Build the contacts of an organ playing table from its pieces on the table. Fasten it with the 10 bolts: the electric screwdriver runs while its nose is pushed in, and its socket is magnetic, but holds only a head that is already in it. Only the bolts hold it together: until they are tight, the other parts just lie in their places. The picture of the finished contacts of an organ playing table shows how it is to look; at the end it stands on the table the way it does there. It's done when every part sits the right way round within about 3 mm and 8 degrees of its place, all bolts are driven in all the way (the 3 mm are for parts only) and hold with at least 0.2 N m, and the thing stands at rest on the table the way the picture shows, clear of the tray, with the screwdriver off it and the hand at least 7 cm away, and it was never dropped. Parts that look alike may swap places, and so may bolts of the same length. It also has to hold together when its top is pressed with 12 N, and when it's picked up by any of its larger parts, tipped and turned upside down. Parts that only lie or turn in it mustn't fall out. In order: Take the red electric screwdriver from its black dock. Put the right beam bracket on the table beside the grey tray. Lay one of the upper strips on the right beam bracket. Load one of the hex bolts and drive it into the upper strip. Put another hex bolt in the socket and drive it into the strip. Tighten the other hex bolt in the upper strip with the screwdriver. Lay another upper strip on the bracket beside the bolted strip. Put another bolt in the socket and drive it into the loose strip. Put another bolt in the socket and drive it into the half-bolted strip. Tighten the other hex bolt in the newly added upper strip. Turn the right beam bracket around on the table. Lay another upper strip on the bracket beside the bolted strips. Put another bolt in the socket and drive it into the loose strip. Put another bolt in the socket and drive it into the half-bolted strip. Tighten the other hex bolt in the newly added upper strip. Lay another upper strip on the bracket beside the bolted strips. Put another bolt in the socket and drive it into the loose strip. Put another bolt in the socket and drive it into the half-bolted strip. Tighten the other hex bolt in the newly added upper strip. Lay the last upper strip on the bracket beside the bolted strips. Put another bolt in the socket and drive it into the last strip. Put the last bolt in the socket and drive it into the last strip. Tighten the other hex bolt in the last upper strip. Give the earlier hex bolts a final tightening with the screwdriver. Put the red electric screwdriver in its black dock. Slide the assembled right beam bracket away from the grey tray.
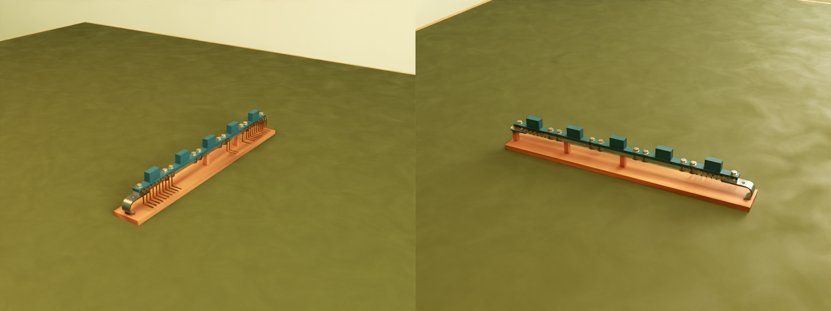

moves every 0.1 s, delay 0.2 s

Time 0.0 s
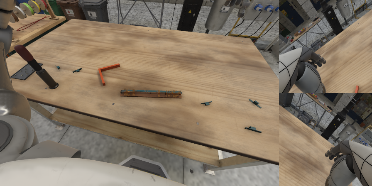C552 R580530367502600500522500598104t509490633i525612635m507613635r489613631e628517285 L456529385499600502476502403104t509510633i525388635m507387635r489387631e388536330 E515552

R500499499 L500499499
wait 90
R500497498 L501497498
R500493498 L501493498
R501488499e500490501 L500488499e501490501
R501484499e501484501 L500483499e500484500
R500480498e501480501 L500479498e500480501
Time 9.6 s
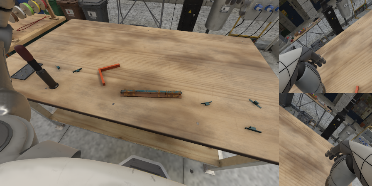C552 R580529367502600500522500598104t509490633i525612635m507613635r489613631e627516285 L456527384499600502476501403104t509510633i525388635m507387635r489387631e388536330 E515552

R500476498e500478502 L500476498e501478501
R500472499e499474502 L500472499e501473501
R500469499e500470502 L500469499e501470501
R501466498e500468502 L500466498e501468502
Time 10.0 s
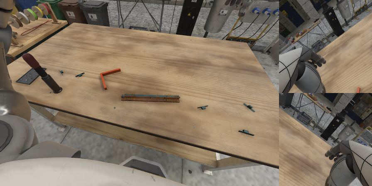C552 R585529365502600500523500597104t509490633i525612635m507613635r489613631e632517282 L461527384499600502475502403104t509510633i525388635m507387635r489387631e393536329 E515552

R500464498e501465503 L500463498e501466502
R500463498e502464504 L501463498e501465503
R500462499e504463505 L500462499e500464503
R501462499e506462506 L500462499e499463504
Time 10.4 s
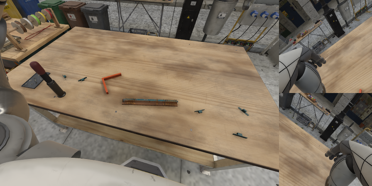C552 R581524367502600500523500597104t509490633i525612635m507613635r489613631e627512284 L457522386499600502475501403104t509510633i525388635m507387635r489387631e389532331 E515552

R501464499e508462507 L500463498e499464505
R500465498e509463508 L501465498e498466506
R500467498e511464509 L501467499e497468507
R500470499e512467510 L500470499e497471507
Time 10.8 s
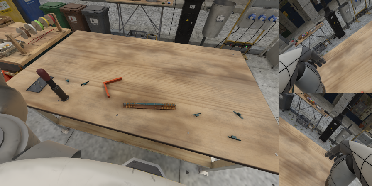C551 R582516370502600500522500597104t509490633i525612635m507613635r489613631e626505286 L457514388499600502475501403104t509510633i525388635m507387635r489387631e390524333 E515552

R500474499e513470511 L500474498e496474508
R500478499e514473512 L500478498e496478508
R500482499e514478512 L500482499e496482509
R500487499e514483512 L501486499e497487509
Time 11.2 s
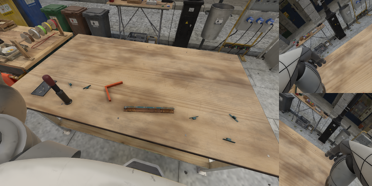C552 R583517366502600500523500597104t509490633i525612635m507613635r489613631e626506281 L459516385499600502475501403104t509510633i525388635m507387635r489387631e392525329 E515552

R500492499e513488511 L501491499e497492508
R500496498e511493510 Le497496507
Re509497508
Re506498507 Le500501505
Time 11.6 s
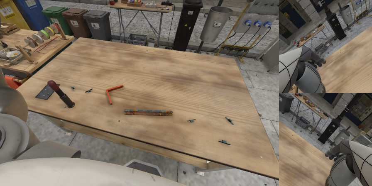C551 R577518365502600500523500597104t509490633i525612635m507613635r489613631e621506281 L452517384499600502475502403104t509510633i525388635m507387635r489387631e385525329 E515552

hold
hold
L500499498
hold
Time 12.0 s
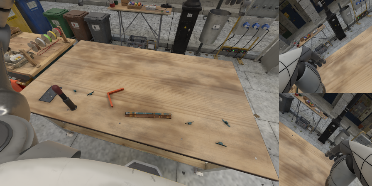C552 R579531368502600500523500597104t509490633i525612635m507613635r489613631e626517285 L455530386499600502475502403104t509510633i525388635m507387635r489387631e386537332 E515552

E510498
E534494
E567489
E599484
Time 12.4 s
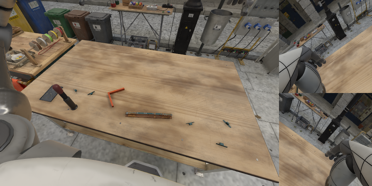C552 R580531367502600500523500597104t509490633i525612635m507613635r489613631e626517284 L456529387499600502474502403104t509510633i525388635m507387635r489387631e387536333 E516552

E620480
E626479
E616481
E589485
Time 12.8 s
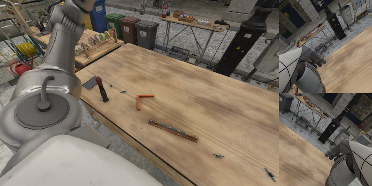C549 R625530327501600499556500583104t509490633i525612635m507613635r489613631e638516233 L515528389500600502442502419104t509510633i525388635m507387635r489387631e432536363 E540548

E554491
hold
hold
hold
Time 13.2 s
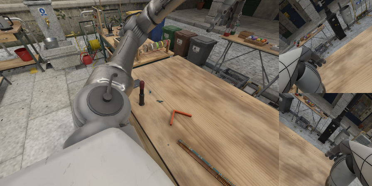C544 R655532269501600499585500553104t509490633i525612635m507613635r489613631e629518177 L580531370501600502414502449104t509510633i525388635m507387635r489387631e493538380 E561544

hold
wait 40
L501502499
L506513502502498499500e500505501
L513530505504497499500e495510502
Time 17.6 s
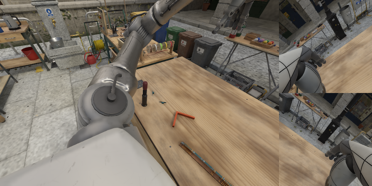C544 R656532263501600499587500550104t509490633i525612635m507613635r489613631e627518173 L584531367501600502412502452104t509510633i525388635m507387635r489387631e498538380 E562544

L519551507506497499500e490515503
L521571507508498498500e486521503
L517587502509501498500e481524504
R499499499 L508601494508506498500e477526504
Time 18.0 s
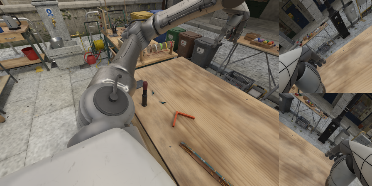C544 R656532264501600499587500550104t509490633i525612635m507613635r489613631e627519173 L591548370502600509414506449104t509510633i525388635m507387635r489387631e495542381 E562544

L496609481505511499500e473524503
L481612467500515501500e471524501
L468606456495517502500e471523500
L459589450492517502500e473516499
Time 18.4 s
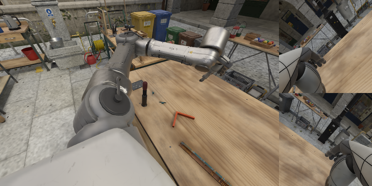C544 R656533263501600499587500550104t509490633i525612635m507613635r489613631e627518173 L593593366504598518409511459104t509510633i525388635m506387635r489387631e485551382 E562544

L456573450490515503500e477513498
L462551458490511503500e483509498
L474529470492507502500
L486514485
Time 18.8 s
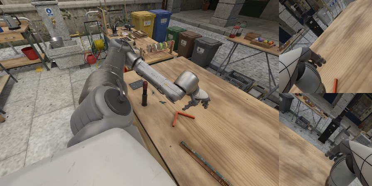C544 R656531264501600499587500550104t509490633i525612635m507613635r489613631e627518173 L577627345503600507402504480104t509510633i525388635m506387635r489387631e474559382 E562544

L496504495498501501500
L499500499
hold
hold
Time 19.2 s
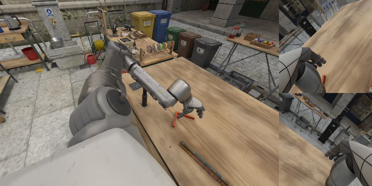C544 R656533264501600499587500550104t509490633i525612635m507613635r489613631e627519173 L572634340501600502401502485104t509510633i525388635m506387635r489387631e470562381 E562544

hold
hold
hold
L500499499
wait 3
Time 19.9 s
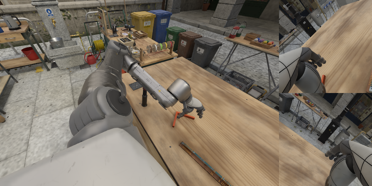C544 R656533264501600499587500550104t509490633i525612635m507613635r489613631e627519173 L572634340501600501401501485104t509510633i525388635m506387635r489387631e470561381 E562544

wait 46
L495500501500502500500
L488500504500504500500
L477502509500506500500
L466503515500509500500
L459504519500511500500
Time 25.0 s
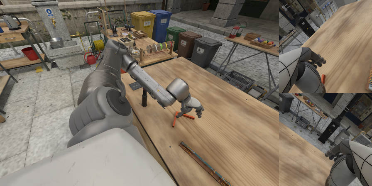C544 R656533264501600499587500550104t509490633i525612635m507613635r489613631e627519173 L569634341501600501401501488104t509510633i525388635m506387635r489387631e467559381 E562544

L455505521500511500500
L455506522502511500500
L455506521506510500500
L456506520512509499500
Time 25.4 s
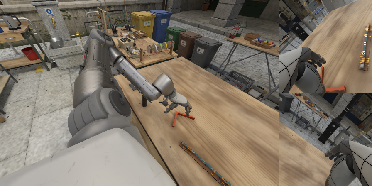C544 R656533264501600499587500550104t509490633i525612635m507613635r489613631e627519173 L553636348502600501400502503104t509510633i525388635m506387635r489387631e452547378 E562544

L457506520519509499500
L458507518525509498500
L461508516529509497500
L464508515531508496500
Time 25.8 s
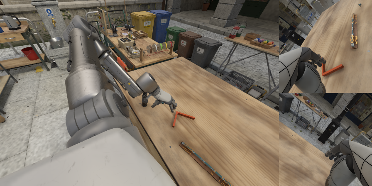C544 R656533264501600499587500550104t509490633i525612635m507613635r489613631e628519173 L534639359504598519402501518104t509510633i525388635m506387635r489387631e439535372 E562544

L467507514532507494500
L470507514532507493500
L472507514532506492500e496524503
L474507515532506491500
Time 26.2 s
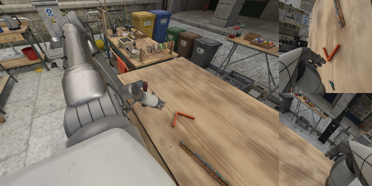C544 R654531268501600499585500552104t509490633i525612635m507613635r489613631e627517177 L513641368513579560404496527104t509510633i525388635m506387635r489387631e430531368 E562544

L477507515532506491500
L479508516531505491500
L483507518529504490500
L488505517523503492500
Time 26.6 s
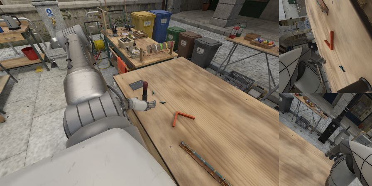C544 R654531268501600499585500552104t509490633i525612635m507613635r489613631e627517177 L502643377528541587406493534104t509510633i525388635m506387635r489387631e428543368 E562544

L493503513516502495500
L497501508509501497500
L499500503
hold
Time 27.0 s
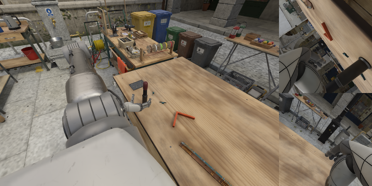C544 R654531268501600499585500552104t509490633i525612635m507613635r489613631e628517176 L497644384537507593408491537104t509510633i525388635m506387635r489387631e426556368 E562544

hold
hold
hold
hold
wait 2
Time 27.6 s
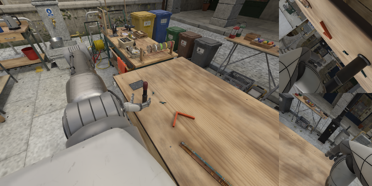C544 R654531268501600499585500552104t509490633i525612635m507613635r489613631e627517177 L497644386537504593407491537104t509510633i525388635m506387635r489387631e426557368 E562544

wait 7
L501499502
L502499506
L505499514
L507499521
L509499524
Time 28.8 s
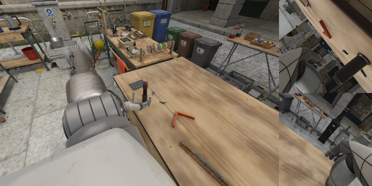C544 R654531268501600499585500552104t509490633i525612635m507613635r489613631e627517177 L498644388537504593407491537104t509510633i525388635m506387635r489387631e426557368 E562544

L509498525
L509498526
L509499525
L509499522
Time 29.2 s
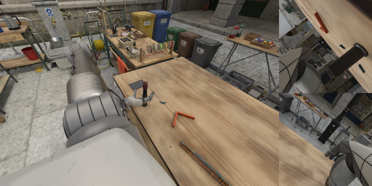C544 R656532264501600499587500550104t509490633i525612635m507613635r489613631e628519173 L507646399539504592408491539104t509510633i525388635m506387635r489387631e433558370 E562544

L509499520
L507499517
L506498514
L505498510
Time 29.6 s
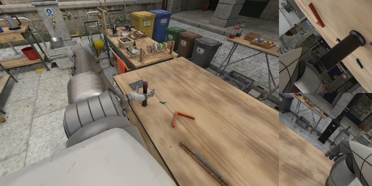C544 R656532264501600499587500550104t509490633i525612635m507613635r489613631e628519173 L511646409539504592408491539104t509510633i525388635m506387635r489387631e435558371 E562544

L503499507
L502499504
L501498503
hold
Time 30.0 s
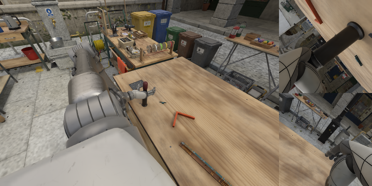C544 R656532264501600499587500550104t509490633i525612635m507613635r489613631e628519173 L513646414539504592408491539104t509510633i525388635m506387635r489387631e436558372 E562544

hold
hold
hold
hold
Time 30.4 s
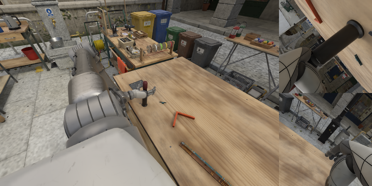C544 R656532264501600499587500550104t509490633i525612635m507613635r489613631e628519173 L513646414539504592408491539104t509510633i525388635m506387635r489387631e437558372 E562544

L500499499
Lt500497501i500501500
Lt503480504i500509500m500504499r500502500
Lt510438501i500518493m499512495r499511498
Lt516412486i500520484m499517490r498521491
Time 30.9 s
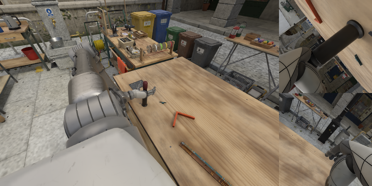C544 R656532264501600499587500550104t509490633i525612635m507613635r489613631e628519173 L513646414539504592408491539104t509509634i525389635m506387635r489387631e437558372 E562544

Lt516416472i500519479m499514489r497523486
Li500505487r498516485
Lt506476483i500499495m500503496
Lt505481485i500501498m500503496
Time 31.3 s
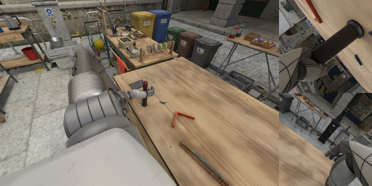C544 R656532264501600499587500550104t509490633i525612635m507613635r489613631e628519173 L513646415539504592408491539000t524423624i525413618m505406624r486411620e437558372 E562544

Lt505480484i500504498
Lt505479482i500505498
Lt504483486m500510495r500510495
Lt504485488m500516492r501515492
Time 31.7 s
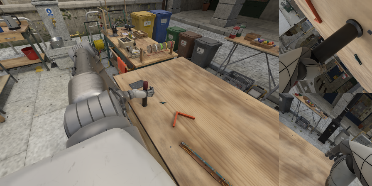C544 R654531268501600499585500552104t509490633i525612635m507613635r489613631e628517176 L507644415537504593408491537000t525419621i525409615m505409620r486415614e432556370 E562544

L501499497m500515491r501515492
L501497497m500513490r501513490
L501493497m500511489r500511489
L501488497m500510489r500509489
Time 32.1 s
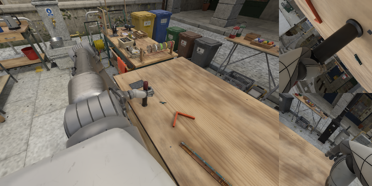C544 R654531268501600499585500552104t509490633i525612635m507613635r489613631e628517176 L507644415537504593408491538000t525419621i525409615m505425611r487430606e432556370 E562544

L500480497m500509488r500507488
L500472498m500507488r500506488
L500466499m500507487r500507488
L500461500m500507487r500500502
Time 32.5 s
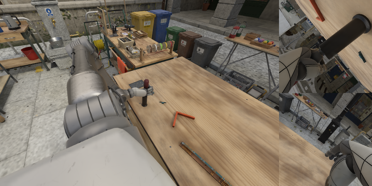C544 R656532263501600499587500550104t509490633i525612635m507613635r489613631e628519172 L513640414539504592408491539000t525419621i525409615m505438596r487442591e436554371 E562544

L500459499m500507487
L500460499i499509494m500501499r500500499
L500465499m500500499r500501499
L499474499i499510494m500500499r500501498
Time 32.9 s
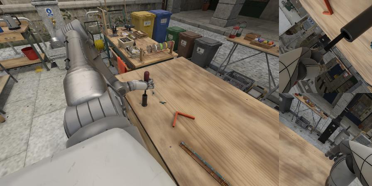C544 R656532263501600498587500550104t509490633i525612635m507613635r489613631e628519173 L514624414539504592408491539000t525419621i525409615m505446581r487443590e435539370 E562544

L499484499m500500498r500501498
L499493499i500510495m500500498
Lm500500498
Lm500501497r500501497
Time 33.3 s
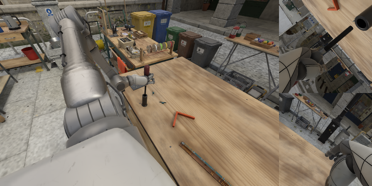C544 R656532264501600499587500550104t509490633i525612635m507613635r489613631e628519173 L513615415539504592408491539000t525420622i525410611m505445582r487445585e435528368 E562544

hold
Lm500501497r500501497
Lm500501497r500501497
hold
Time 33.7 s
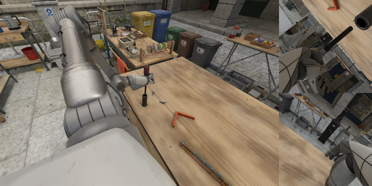C544 R656532263501600499587500550104t509490633i525612635m507613635r489613631e628519173 L513615415539503592408491539000t524420622i525412609m505446581r487446582e435528367 E562544

Lm500501497r500501497
hold
Lm500501497
Lr500501497
Lm500501497
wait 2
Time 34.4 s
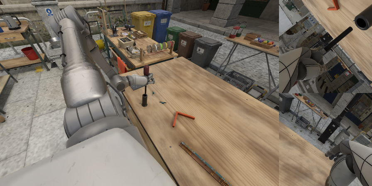C544 R656532263501600499587500550104t509490633i525612635m507613635r489613631e628519173 L513615415539503592408491539000t524420622i525412608m505447580r487448580e435528367 E562544

Lm500501497r500501497
hold
hold
hold
hold
Lm500501497
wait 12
Li500507498
hold
hold
hold
hold
hold
hold
Li500506498
hold
L503498496
L508498493i500506498
L516499489
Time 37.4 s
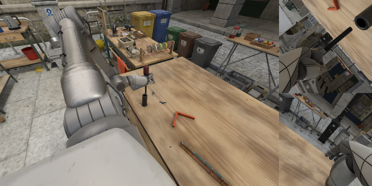C544 R656532263501600499587500550104t509490633i525612635m507613635r489613631e628519173 L513615415539503592408491539000t524420622i525415606m505447580r487448580e435528367 E562544

L524501483
L529505480500500501500
L531508480
L529514481500500500500
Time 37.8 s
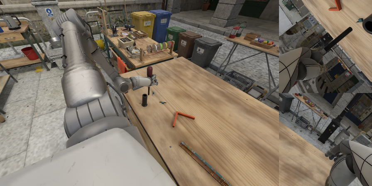C544 R656532263501600499587500550104t509490633i525612635m507613635r489613631e628519173 L520615411539503592408491539000t524420622i525415605m505447580r487448580e436531369 E562544

L526520483501500500500e510539510
Re500501502 L521526486
L516531489500501500500
L511535491
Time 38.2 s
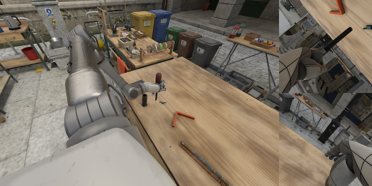C544 R656533264501600498587500550104t509490633i525612635m507613635r489613631e628518173 L533623404538502593408490538000t524420622i525415605m505447580r487449580e438546372 E562544

L507533494e511535502
L503531495500500501500
L501523496
L499515497
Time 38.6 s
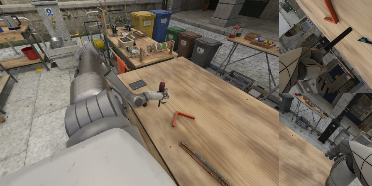C544 R656532264501600499587500550104t509490633i525612635m507613635r489613631e627518173 L539637400539501592408489538000t524420622i525415605m505447580r487449580e442563374 E562544

L499509499
L499505499
L499502499
hold
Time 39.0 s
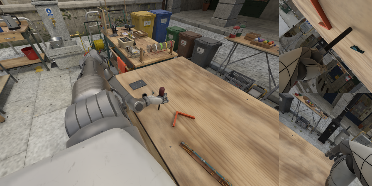C544 R656532263501600499587500550104t509490633i525612635m507613635r489613631e627518173 L539645400539501592408489538000t524420622i525415605m505447580r487449580e444570373 E562544

L500499498t503487490
L500499498500500500500t503488491i499508498m500500499r500500499
Li499513496m500499506r500498505
Li499516494m500493514r500496511
